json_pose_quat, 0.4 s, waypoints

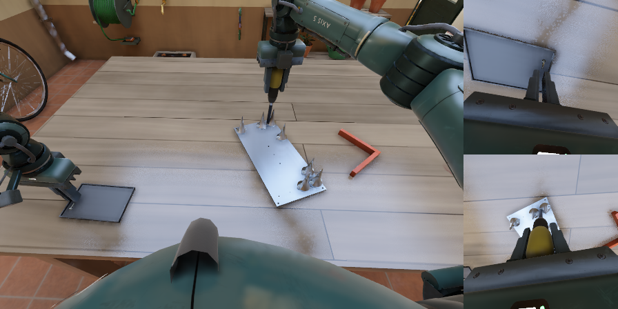R 623 -201 154, 2 0 -100, 0 -100 0, 35. L 408 347 28, 0 0 -100, 21 98 1, 7. Base. Camera 106 -10 467, 66 -8 -75, -13 -99 0
{"right": {"position": [0.623, -0.201, 0.154], "rotation": [0.001, 1.000, 0.002, 0.008], "gripper": 0.035}, "left": {"position": [0.408, 0.347, 0.028], "rotation": [0.001, 0.103, 0.995, 0.003], "gripper": 0.007}, "base": [0.000, 0.000, 0.000]}

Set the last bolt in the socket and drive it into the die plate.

{"right": {"position": [0.624, -0.202, 0.149], "rotation": [0.004, 1.000, 0.001, 0.007], "gripper": 0.001}, "left": {"position": [0.401, 0.347, 0.023], "gripper": 0.009}}
